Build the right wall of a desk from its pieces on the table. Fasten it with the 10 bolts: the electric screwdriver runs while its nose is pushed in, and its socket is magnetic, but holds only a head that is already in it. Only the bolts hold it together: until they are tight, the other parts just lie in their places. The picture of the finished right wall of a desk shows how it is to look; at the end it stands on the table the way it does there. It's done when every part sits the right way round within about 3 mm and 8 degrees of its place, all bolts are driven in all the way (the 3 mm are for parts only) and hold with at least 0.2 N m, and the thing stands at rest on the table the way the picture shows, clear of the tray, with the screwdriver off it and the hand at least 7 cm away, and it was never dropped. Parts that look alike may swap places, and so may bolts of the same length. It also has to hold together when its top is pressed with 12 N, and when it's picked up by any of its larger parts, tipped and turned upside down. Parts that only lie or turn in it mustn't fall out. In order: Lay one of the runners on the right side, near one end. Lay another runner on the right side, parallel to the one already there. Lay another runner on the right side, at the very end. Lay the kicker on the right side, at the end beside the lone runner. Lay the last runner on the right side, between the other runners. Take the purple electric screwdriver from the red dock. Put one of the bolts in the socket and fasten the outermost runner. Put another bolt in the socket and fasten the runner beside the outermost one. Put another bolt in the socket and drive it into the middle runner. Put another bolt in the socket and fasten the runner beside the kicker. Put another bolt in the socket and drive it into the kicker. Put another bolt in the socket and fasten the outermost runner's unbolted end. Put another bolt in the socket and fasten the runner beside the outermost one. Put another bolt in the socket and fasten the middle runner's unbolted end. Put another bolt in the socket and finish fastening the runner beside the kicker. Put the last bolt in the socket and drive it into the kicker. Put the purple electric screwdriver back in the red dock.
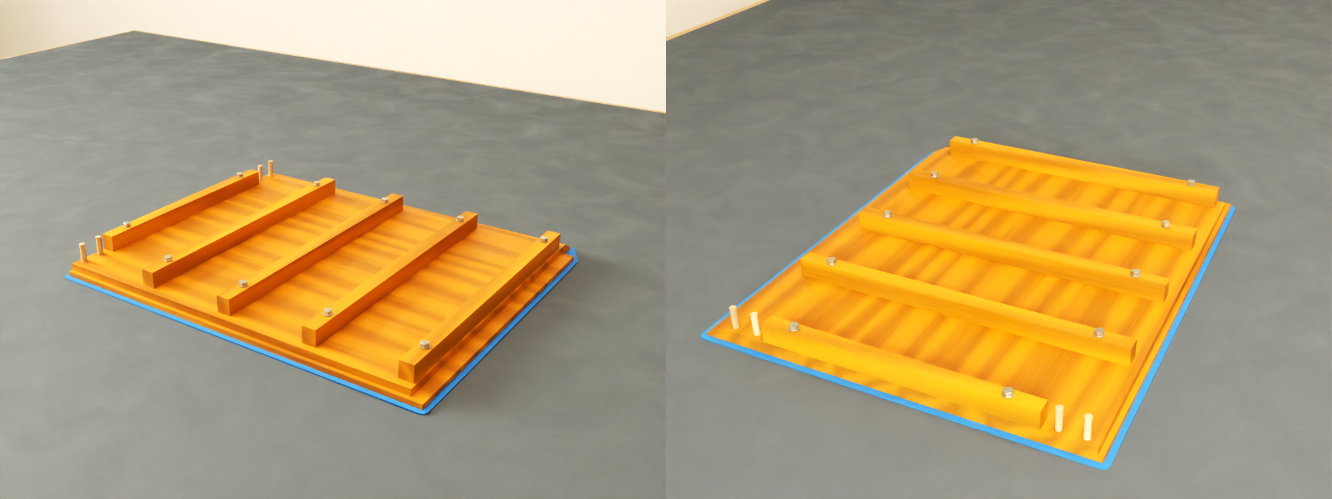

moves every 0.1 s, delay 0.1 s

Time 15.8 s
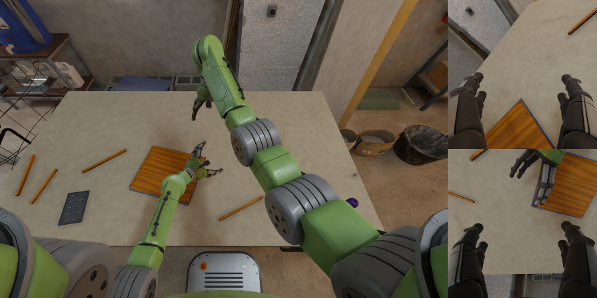C556 R489635386499600500400499500126t518426647i518574647m482574647r482426647e518589316 L482681363542546578552558437126t518574647i518426647m482426647r482574647e449622243 E500556

L482479514521486516500
L493473510520487514500e498504500
L502468506517488511500e498505500
L503473501511487507500e498506500
L497478498505484504500e498505501
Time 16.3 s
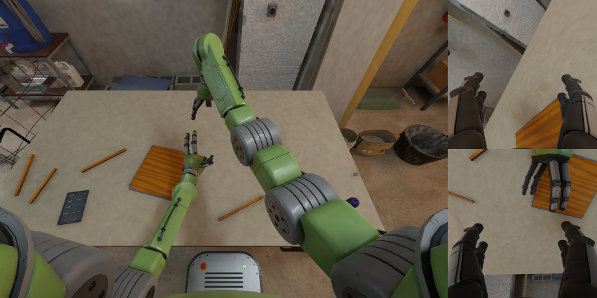C556 R489634386499600500400499500126t518426647i518574647m482574647r482426647e518588316 L474670371512523597544586474126t518574647i518426647m482426647r482574647e449623242 E500556

L483486496500479500500e499502503
L469493493497475497500
L460498490495472494500e502496506
L457502485493471493500
L459504480492471492500
